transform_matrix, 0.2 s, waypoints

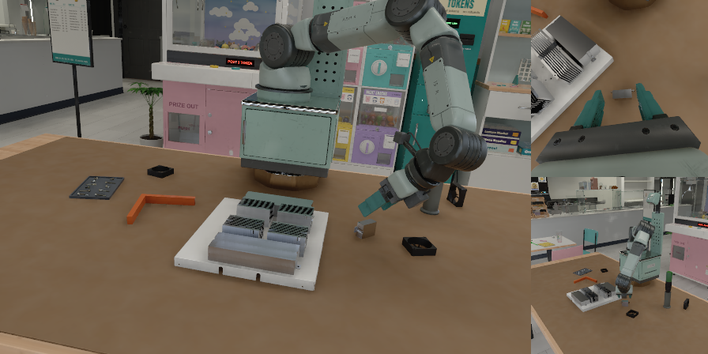R 318 238 79, -42 -52 -74, -78 63 0, 57. Camera 1210 152 428, -93 -17 -33, -20 98 7
matrix: -0.470 -0.776 -0.421 0.318 -0.576 0.631 -0.520 0.238 0.669 -0.002 -0.743 0.079; gripper: 0.057

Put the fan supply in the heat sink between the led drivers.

matrix: -0.497 -0.711 -0.498 0.317 -0.506 0.703 -0.500 0.237 0.705 0.004 -0.709 0.067
